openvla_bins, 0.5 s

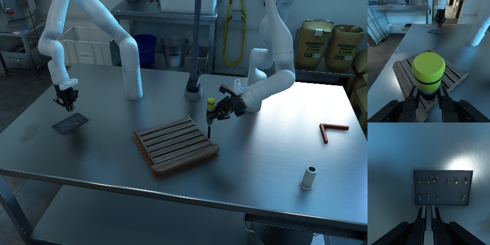R -568 -79 1478, 3 79 61, -62 49 -61, 8. L 121 -36 1223, -80 39 45, 15 -60 79, 31. Camera 914, 0 -79 -61

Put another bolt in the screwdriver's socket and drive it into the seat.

127 139 138 128 128 130 27 128 128 128 128 128 128 1
